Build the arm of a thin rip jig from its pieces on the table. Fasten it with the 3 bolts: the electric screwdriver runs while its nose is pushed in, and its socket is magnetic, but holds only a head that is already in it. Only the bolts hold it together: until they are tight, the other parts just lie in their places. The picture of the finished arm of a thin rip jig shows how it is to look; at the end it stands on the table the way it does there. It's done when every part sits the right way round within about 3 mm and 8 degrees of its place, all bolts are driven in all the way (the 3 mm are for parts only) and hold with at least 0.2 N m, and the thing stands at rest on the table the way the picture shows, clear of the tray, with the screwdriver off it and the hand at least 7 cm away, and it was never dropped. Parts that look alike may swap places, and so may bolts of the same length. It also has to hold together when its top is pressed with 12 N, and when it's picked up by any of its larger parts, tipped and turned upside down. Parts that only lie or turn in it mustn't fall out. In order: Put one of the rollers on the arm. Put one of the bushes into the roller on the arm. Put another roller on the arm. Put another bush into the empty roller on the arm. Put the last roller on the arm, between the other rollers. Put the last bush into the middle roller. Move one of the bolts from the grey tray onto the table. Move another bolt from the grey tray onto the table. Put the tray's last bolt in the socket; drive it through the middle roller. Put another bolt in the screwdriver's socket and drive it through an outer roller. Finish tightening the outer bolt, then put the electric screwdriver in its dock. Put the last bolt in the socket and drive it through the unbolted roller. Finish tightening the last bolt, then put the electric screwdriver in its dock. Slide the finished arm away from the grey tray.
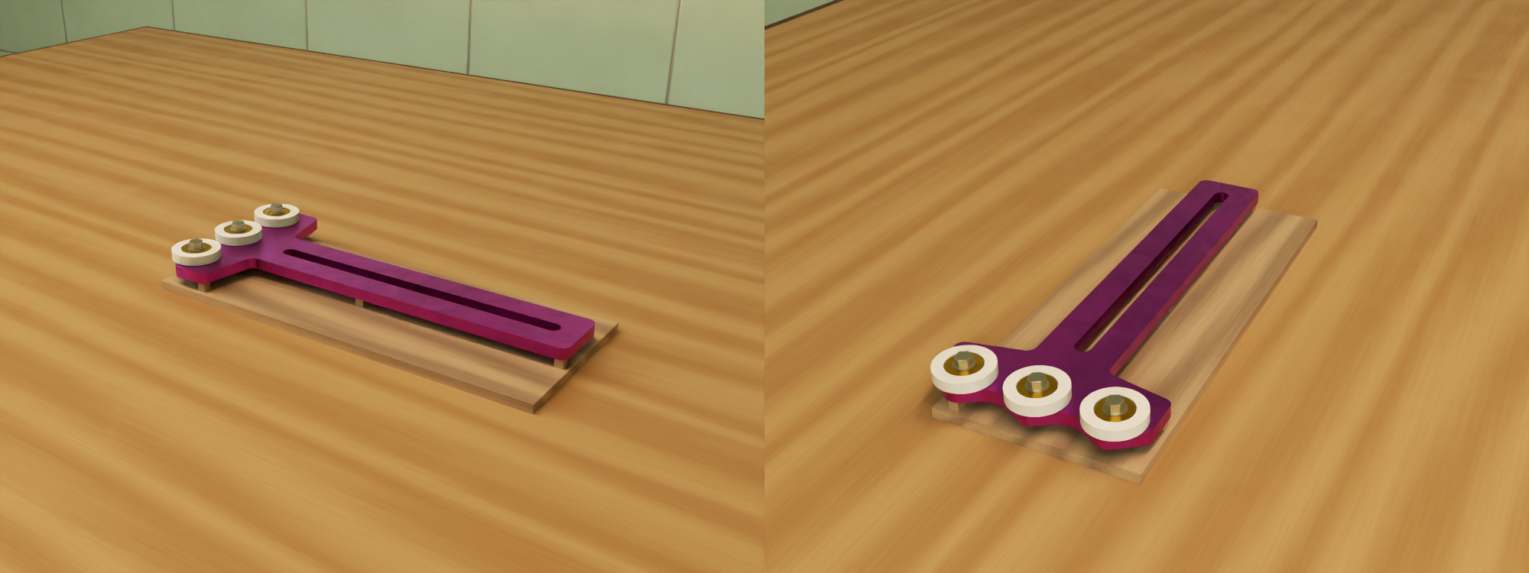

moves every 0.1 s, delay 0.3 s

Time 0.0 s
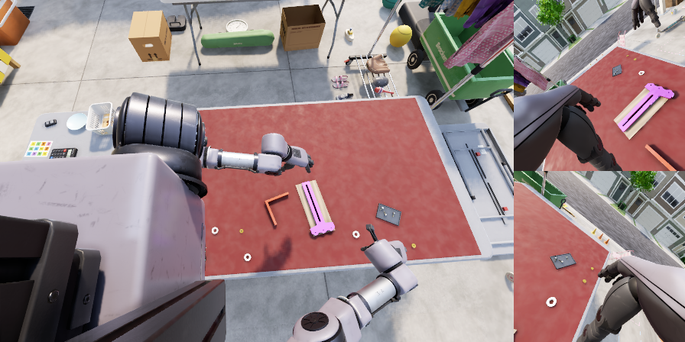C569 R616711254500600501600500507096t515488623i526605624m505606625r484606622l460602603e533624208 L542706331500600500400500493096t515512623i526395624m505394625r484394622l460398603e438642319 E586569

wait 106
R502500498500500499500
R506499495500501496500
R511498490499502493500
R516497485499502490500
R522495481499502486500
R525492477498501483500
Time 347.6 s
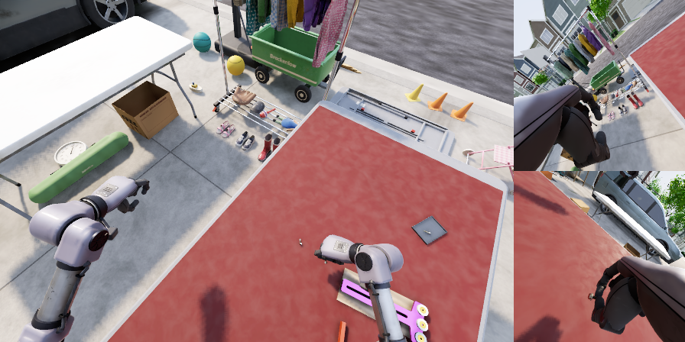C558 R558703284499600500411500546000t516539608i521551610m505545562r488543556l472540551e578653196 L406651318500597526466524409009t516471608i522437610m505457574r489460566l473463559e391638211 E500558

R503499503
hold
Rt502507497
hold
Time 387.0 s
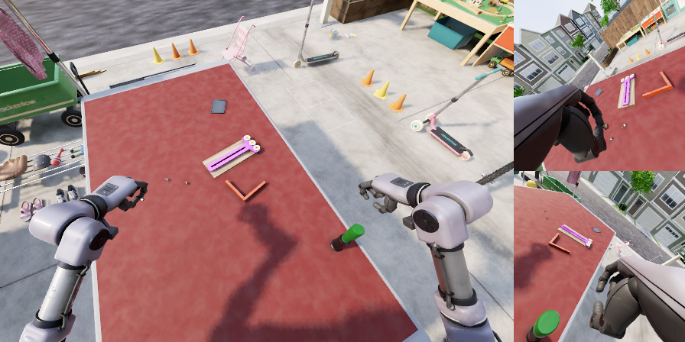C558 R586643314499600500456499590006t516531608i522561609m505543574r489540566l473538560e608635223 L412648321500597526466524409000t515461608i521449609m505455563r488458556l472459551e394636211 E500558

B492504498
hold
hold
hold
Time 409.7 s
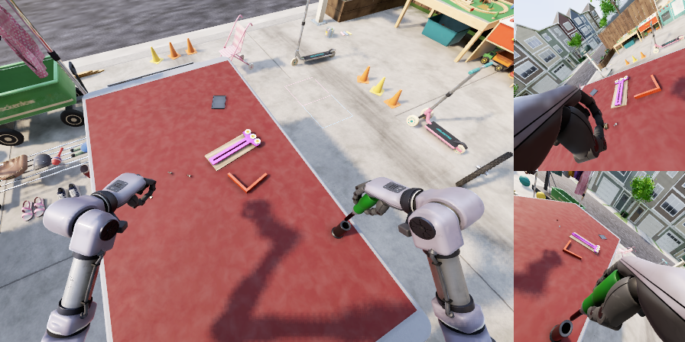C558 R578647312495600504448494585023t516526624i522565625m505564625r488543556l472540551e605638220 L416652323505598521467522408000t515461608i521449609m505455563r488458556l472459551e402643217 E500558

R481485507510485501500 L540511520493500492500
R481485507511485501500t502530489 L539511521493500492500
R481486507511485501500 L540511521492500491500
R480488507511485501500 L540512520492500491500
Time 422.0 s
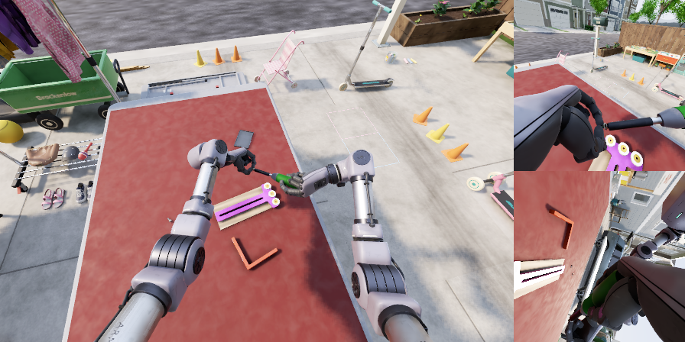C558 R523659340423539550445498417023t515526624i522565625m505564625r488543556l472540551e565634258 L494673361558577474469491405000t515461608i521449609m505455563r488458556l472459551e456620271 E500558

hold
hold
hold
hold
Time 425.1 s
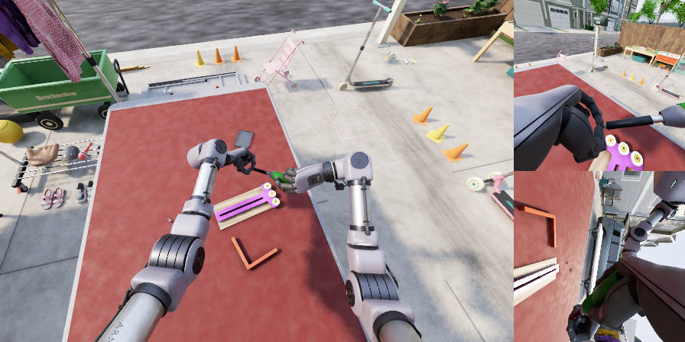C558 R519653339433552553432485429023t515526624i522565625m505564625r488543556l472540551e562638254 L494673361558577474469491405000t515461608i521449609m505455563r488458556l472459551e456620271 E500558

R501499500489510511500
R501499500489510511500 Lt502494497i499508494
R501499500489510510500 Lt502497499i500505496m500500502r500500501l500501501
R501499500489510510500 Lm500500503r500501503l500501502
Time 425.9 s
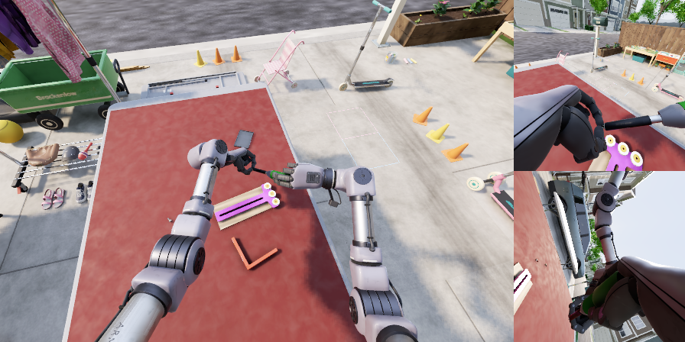C558 R517652339436555553424445465023t515526624i522564625m505564625r488543556l472540551e564643245 L494673361558577474469491405000t515461608i521449610m505455564r488458557l472460552e456620271 E500558

R500499500489510511500 Lt501493497i499508494r500500499l500500499
R500499500489510511500 Lm500500498r500499499l500499499
R501500500489510510500 Lt501492496i499509493m500499498r500499498l500499498
R501499500489509510500 Lt502492496
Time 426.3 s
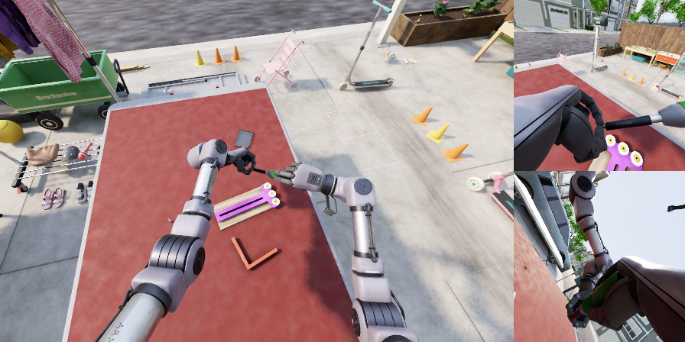C558 R517652339435554553431429487023t515526624i522564625m505564625r488543556l472540551e565646240 L494673361558577474469491405000t516461608i521449609m505456566r488458559l473461554e456620271 E500558

R500499500490508509500 Lm500499499
R500499501492507507500 Lt502494498i499508495m500500499
R500500501495505505500t504530489 Lt502497499i500505497m500500501r500500501
R500500500497503503500 Lt502496499i500506496m500501502l500501501
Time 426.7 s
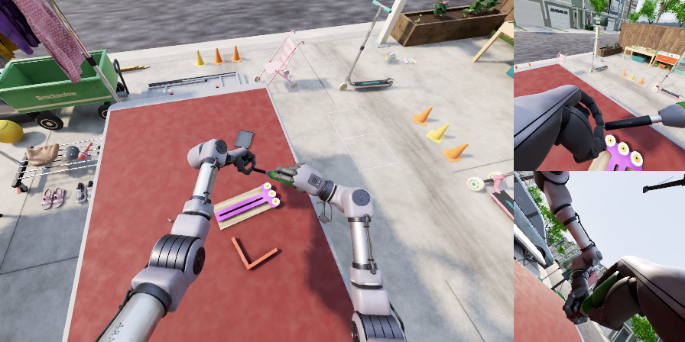C558 R518652339434553553443419510023t514526624i522564625m505564625r488543556l472540551e564648234 L494673361558577474469491405000t515461608i521449609m505455564r488458557l472460552e456620271 E500558

Lt502495498r500501502
Li500507495
Lt502494497
Lt502493497i499508494m500500499r500500499l500499500
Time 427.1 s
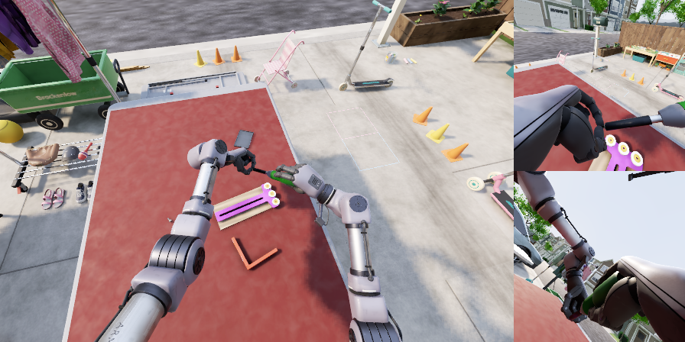C558 R518652340434552553451416521023t514526624i522564625m505564625r488543556l472540551e563650230 L494673361558577474469491405000t515461608i521449610m505455565r488458557l472460552e456620271 E500558

R501499500 Li499509494
Lt502492496i499509493m500499498r500499498l500499499
Rt504530489
R500499500
Lm500500499r500499499l500500499
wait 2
Rt504530489
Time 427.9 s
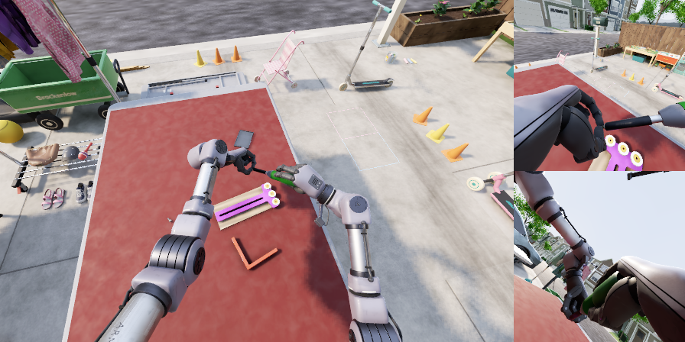C558 R518652339434552554451416522023t515526624i522564625m505564625r488543556l472540551e563650230 L494673361558577474469491405000t515461608i521449609m505455564r488457557l472460552e456620271 E500558

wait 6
Rt504530489
hold
hold
hold
Lt503492496
hold
hold
hold
Ri499483494
hold
hold
hold
Rt504530489
hold
hold
hold
hold
hold
Rm500486494
hold
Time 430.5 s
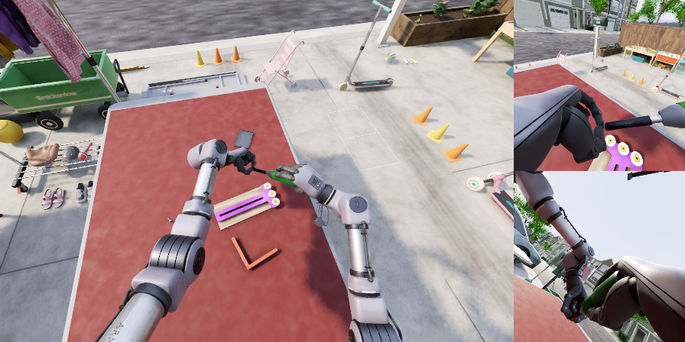C558 R518652339434552554451416522023t515526624i522564625m505564625r488543556l472540551e562650230 L494673361558577474469491405000t515461608i521449609m505455563r488457556l472460551e456620271 E500558

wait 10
L500501501i499508494
Lt501497499i500504498
Lt500501500i500499500
hold
Lt500501500i500499500
Lt500501500i500499500
Lt500502500i500498500
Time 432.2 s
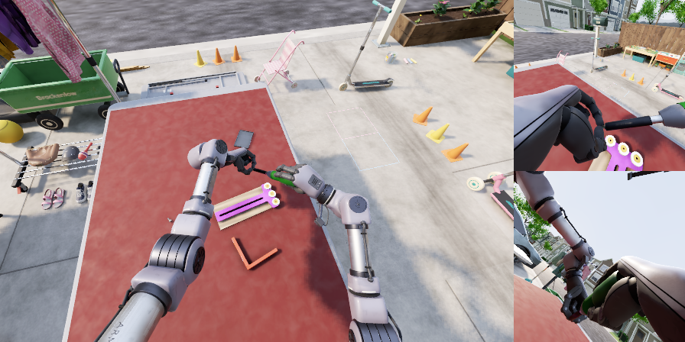C558 R518652339434552554451416522023t515526624i522564625m505564625r488543556l472540551e562650230 L494673361558577474469491405000t515462608i521449610m505455563r488457556l472460551e456620272 E500558

Lt500506500i501493500m500500502r500501501l500501501
Lt500509501i501490500m500501506r500501505l500501504
Lt500509500i501490500m500502507r500501505l500501504
Lt500505500m500501507r500501505l500501505
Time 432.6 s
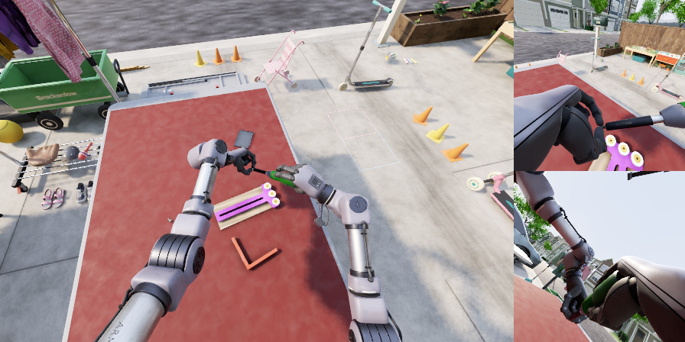C558 R518652339434552554451416522023t516526624i522564625m505564625r488543556l472540551e562650230 L494674361558577474469491405000t515463608i521447610m505455563r488457556l472460551e456620272 E500558

Li500497500m500500505r500501505l500501504
Lm500500504r500501504l500501504
Lm500500502r500501503
hold
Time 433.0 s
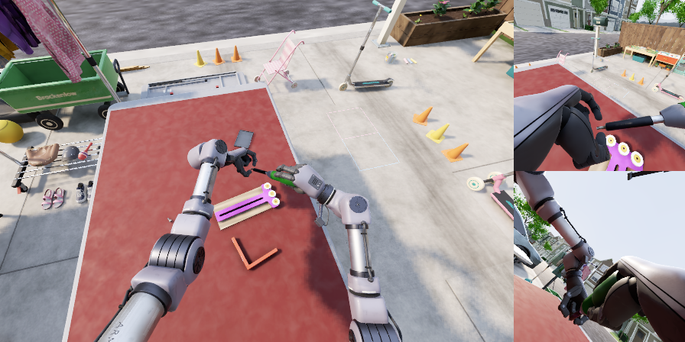C558 R518652339434552554451416522023t516526624i522564625m505564625r488543556l472540551e563650230 L494674361558577474469491405011t515473609i522436609m505457570r488458561l473461555e456620272 E500558

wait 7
L500499500
R501498500 L499498501
R502498499 L497497501
R503497497 L495494502
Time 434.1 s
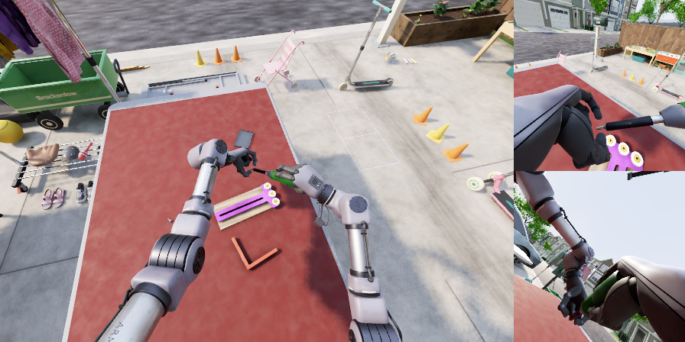C558 R518652339434552554451416522023t516526624i522564625m505564625r488543556l472540551e563650230 L494673361558577474469491405012t515473609i523435610m505457574r489460566l473462559e456620272 E500558

R504496496 L493492502
R505496497499500498500 L492494501501500500500
R506496498498499496500t503531489 L491499498502500500500
R505498500496498494500 L490507493503501501500
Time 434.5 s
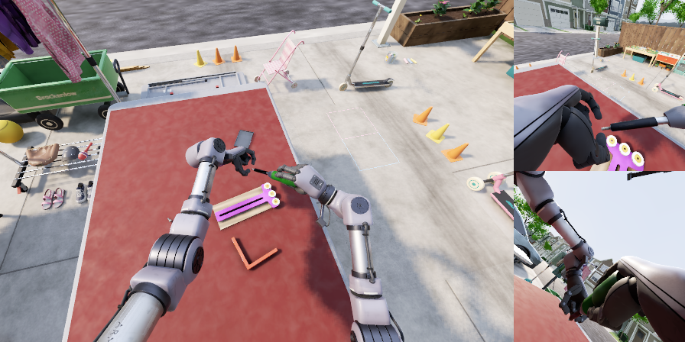C558 R519651338434552554451416522023t516526624i522564625m505564625r488543556l472540551e563650230 L493672362558577474469491405012t515473609i523435610m505457574r489460566l473462559e455620272 E500558

R504500503494497492500 L490514490505501501500t501498500i500502500
R502502506493496490500 L492522486506501501500t501495500i500505500
R500504508492495488500 L494530482507501501500t501495498i500504498
R499506510491495486500t502531489 L495535480508500501500t501489495i499509495m500500497r500500497l500500498
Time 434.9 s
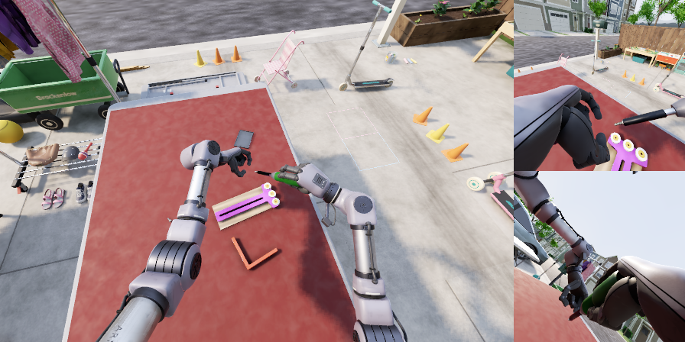C558 R521650338437559550445420524023t516526624i522564625m505564625r488543556l472540551e565650230 L489673360557579476468495405012t515473609i523435610m505457574r489460566l473462559e453624269 E500558

R498507512490495485500 L494537479508500501500t502484493i499514492
R498507513490495485500 L495536482507501501500t502486494m500500497r500500497l500500497
R498507512490495485500 L497533485506501501500t501492498i500507498m500500497r500500497
R498507512490495485500t504531489 L498528489505501501500t499509504i501492505m500500503r500500503l500500503
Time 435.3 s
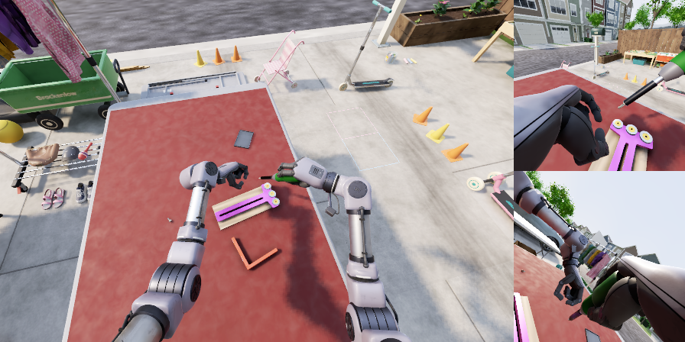C558 R521654341446576536429436529023t515526624i522564625m505564625r488543556l472540551e561647239 L486686352556582485468505405000t516464605i522443606m505457572r489460564l473462558e452634259 E500558

R498507512490495485500 L498525490503500501500t499510504
R498508511491495487500 L498518495502500501500l500500503
R498510510492496488500 L499513497501500500500t499504502
R499511508494497490500 L499508499
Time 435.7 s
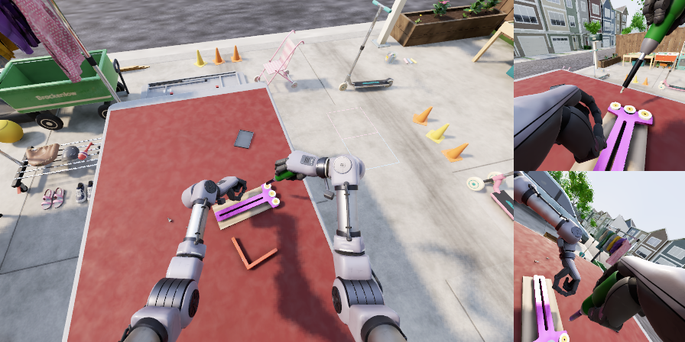C558 R521658346463591519415458531023t515526624i522564625m505564625r488543556l472540551e554640252 L484700346554584491466512407000t517461606i522445607m505457572r489460563l473463558e451640252 E500558

R499510506496498493500 L499505500
R500510504497498495500
R500508502
R499505501500500499500
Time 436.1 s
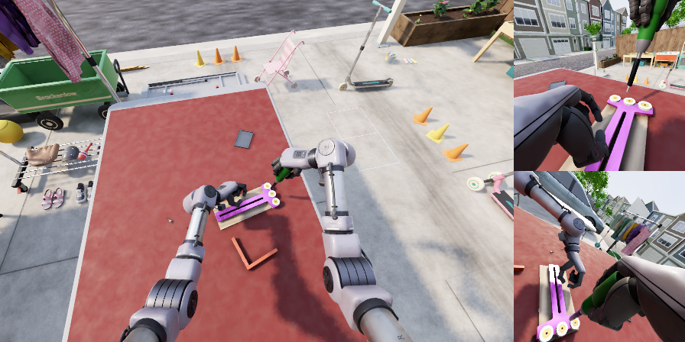C558 R521664349477597507408476530023t515526624i522564625m505564625r488543556l472540551e548632262 L483705345554584492466513407004t515468609i522440609m505457574r489460566l473462560e450640251 E500558

R500503500
hold
hold
hold
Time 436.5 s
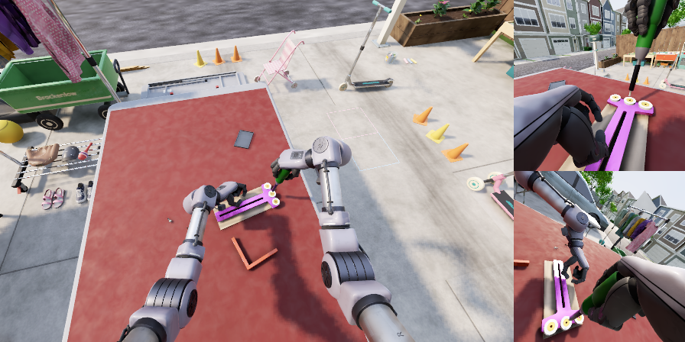C558 R521667350480598505406480529023t515526624i522564625m505564625r488543556l472540551e547629264 L483706345554584492466513407005t515468609i522440609m505457574r489460566l473462560e450640252 E500558

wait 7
Rt505531489
hold
hold
Rt503531489
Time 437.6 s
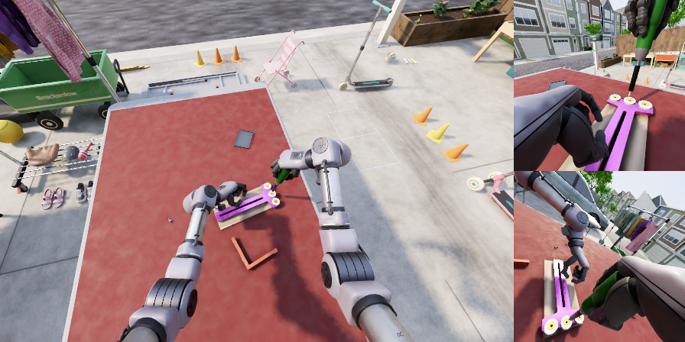C558 R521667350480598505406480529023t515526624i522564625m505564625r488543556l472540551e547629264 L483706345554584492466513407005t515468609i522440609m505457574r489460566l473462560e450640252 E500558

hold
hold
hold
hold
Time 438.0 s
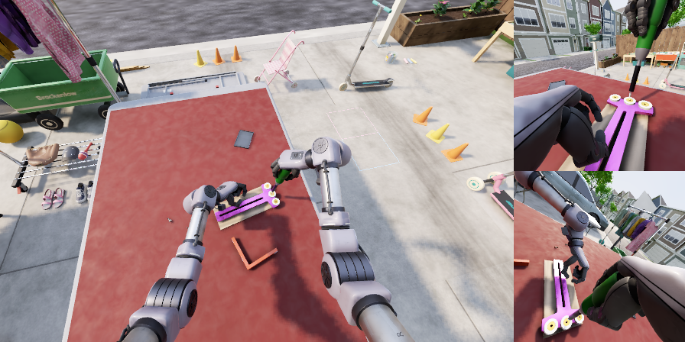C558 R521667350480598505406480529023t516526624i522564625m505563625r488543556l472540551e547629264 L483706345554584492466513407005t515468609i522440609m505457574r489460566l473462560e450640252 E500558

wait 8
Rt502531489i499484494
hold
hold
Ri499484494
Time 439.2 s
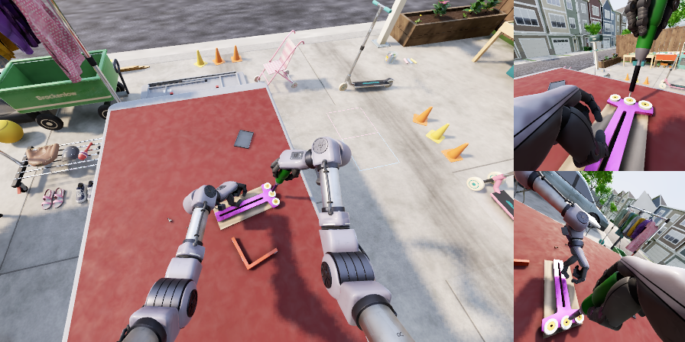C558 R521667350480598505406480529023t516526624i522564625m505564625r488543556l472540551e547629264 L483706345554584492466513407005t515468609i522440609m505457574r489460566l473462560e450640252 E500558

Ri499484494m500487494
Ri499484494
R500500500i499484494
R500501500i499484494
R500502500t504531488i499484494
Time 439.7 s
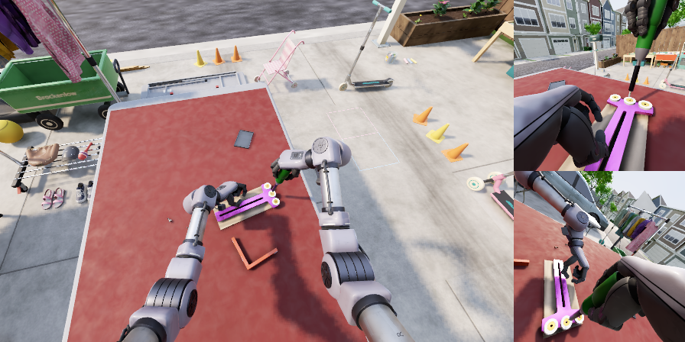C558 R521667350480598505406480529023t515526624i522564625m505564625r488543556l472540551e547629264 L483706345554584492466513407005t515468609i522440609m505457574r489460566l473462560e450640252 E500558

R500503499501500499500i499484494
R500504499i499484494
R500504499i499484494
R500502500501500500500t504531489i499484494
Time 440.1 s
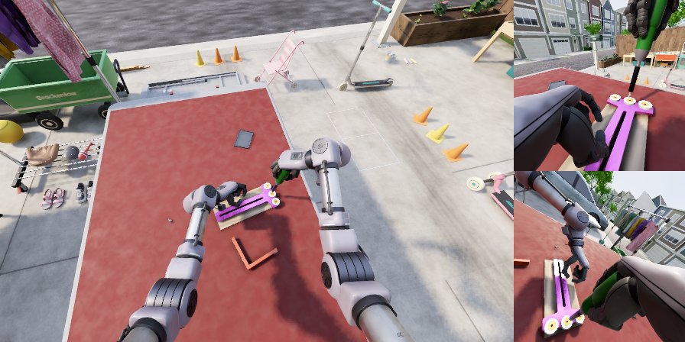C558 R521668350480598505406480529023t514526624i522564625m505564625r488543556l472540551e547629264 L483706345554584492466513407005t515468609i522440609m505457574r489460566l473462560e450640252 E500558

R500501500i499484494
R500501500i499484494
Ri499484494
Ri499484494
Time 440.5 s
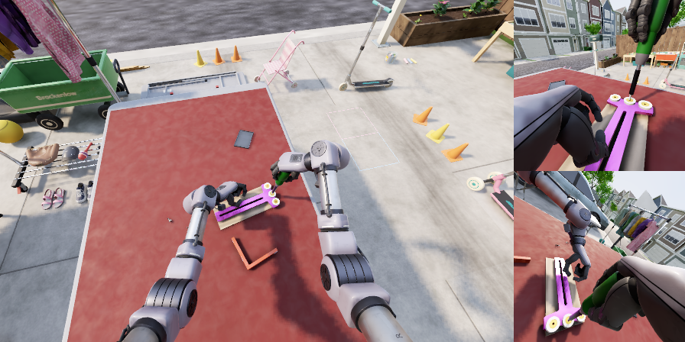C558 R521670349481598506406480529023t515526624i522564625m505564625r488543556l472540551e547630263 L483706345554584492466513407005t515468609i522440609m505457574r489460566l473462560e450640252 E500558

Ri499484494
Ri499484494
Ri499484494
Ri499484494
Ri499484494
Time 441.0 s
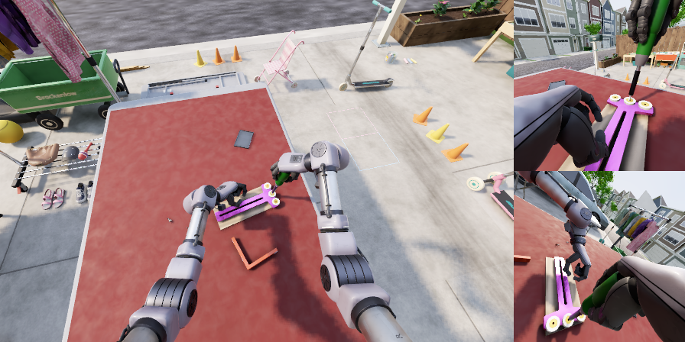C558 R521671349481598506406480529023t515526624i522564625m505564625r488543556l472540551e547631263 L483706345554584492466513407005t515468609i522440609m505457574r489460566l473462560e450640252 E500558

Ri499484494
Ri499484494
R501499500t505531488i499484494
Ri499484494
R501499500i499484494
R501499500t503531489
R501499500
hold
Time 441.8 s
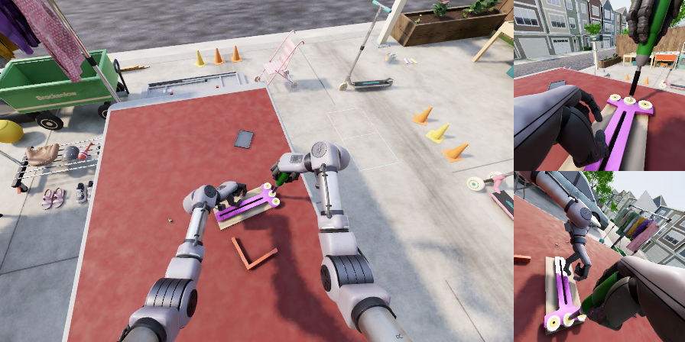C558 R521671349481598506406480529023t516526624i522564625m505564625r488543556l472540551e547631262 L483706345554584492466513407005t515468609i522440609m505457574r489460566l473462560e450640252 E500558

R500499500
hold
R499500501
hold
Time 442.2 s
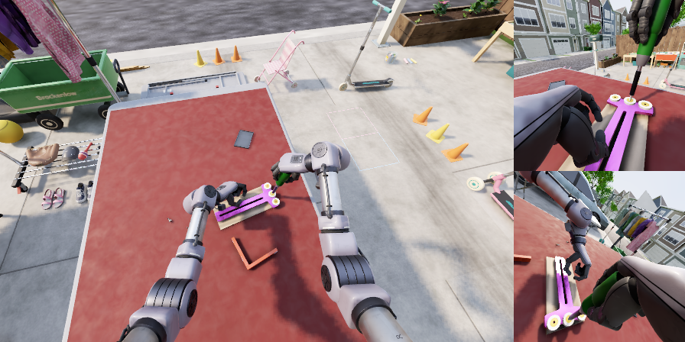C558 R521671349481598506406480529023t516526624i522564625m505564625r488543556l472540551e547631262 L483706345554584492466513407005t515468609i522440609m505457574r489460566l473462560e450640252 E500558

hold
hold
hold
hold
hold
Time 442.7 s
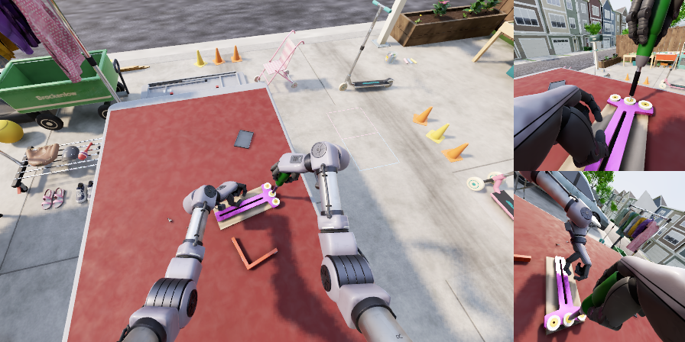C558 R521671349481598506406480529023t516526624i522564625m505564625r488543556l472540551e547631262 L483706345554584492466513407005t515468609i522440609m505457574r489460566l473462560e450640252 E500558

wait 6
Rt502531488
hold
hold
Rt503531489i499484494
Ri499484494
Ri499484494
Rt504531489i499484494
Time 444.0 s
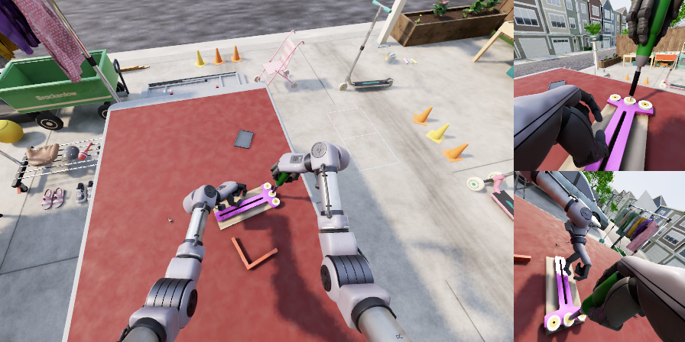C558 R521671349481598506406480529023t515526624i522564625m505564625r488543556l472540551e547631262 L483706345554584492466513407005t515468609i522440609m505457574r489460566l473462560e450640252 E500558

Ri499484494
Ri499484494
Ri499484494
Ri499484494
Ri499484494
Ri499484494
Ri499484494
Ri499484494
Ri499484494
Ri499484494
Ri499484494
Ri499484494
Ri499484494
Ri499484494
Ri499484494
R500499501i499484494
R499500501t505531488i499484494
R499501501
R500502501i499484494
R500502500i499484494
R500501500
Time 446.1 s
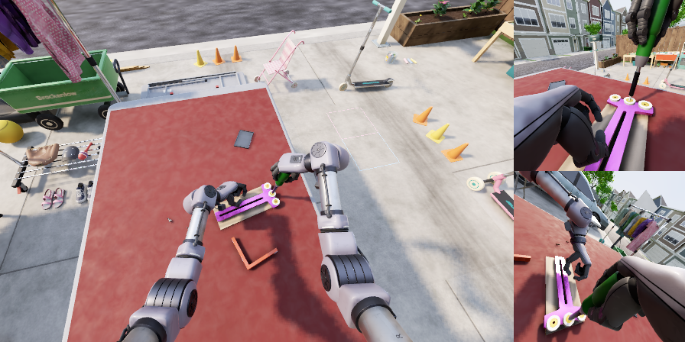C558 R521672349481598506406480529023t515526624i522564625m505564625r488543556l472540551e547631263 L483706345554584492466513407005t515468609i522440609m505457574r489460566l473462560e450640252 E500558

Rt503531489
R500500500
R500500501
R500501500
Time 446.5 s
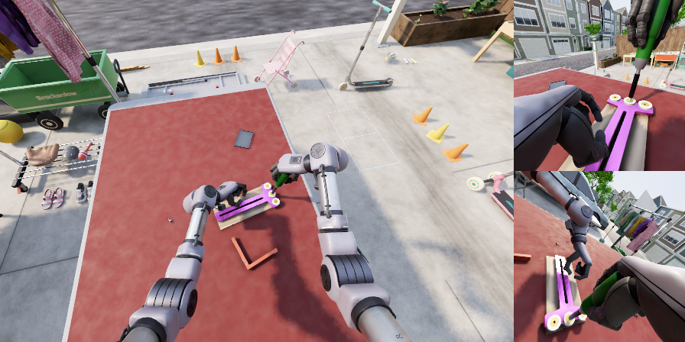C558 R521673349481598506406480529023t516526624i522565625m505564625r488543556l472540551e547631263 L483706345554584492466513407005t515468609i522440609m505457574r489460566l473462560e450640252 E500558

hold
R500500500t502531488
hold
R500499500
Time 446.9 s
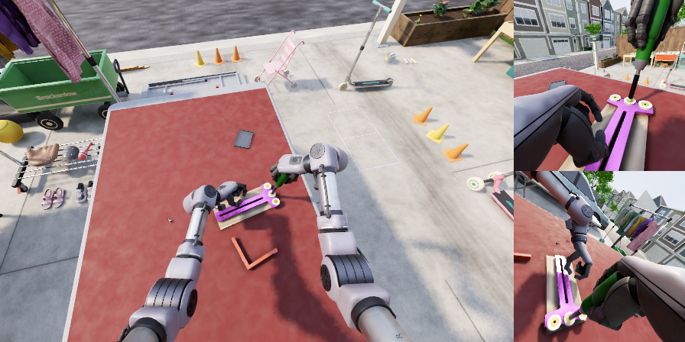C558 R521673349481598506406480529023t516526624i522564625m505564625r488543556l472540551e547631263 L483706345554584492466513407005t515468609i522440609m505457574r489460566l473462560e450640252 E500558

Ri499484494
hold
hold
hold
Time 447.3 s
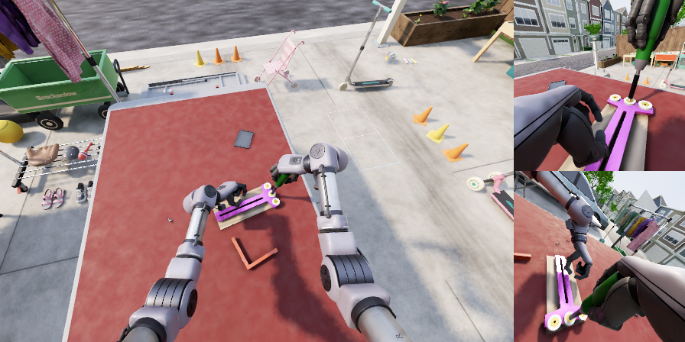C558 R521673349481598506406480529023t515526624i522564625m505564625r488543556l472540551e547631263 L483706345554584492466513407005t515468609i522440609m505457574r489460566l473462560e450640252 E500558

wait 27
R501499501
Rt504531488
R502499501
hold
hold
R498500501499500499500
R497500502499500498500
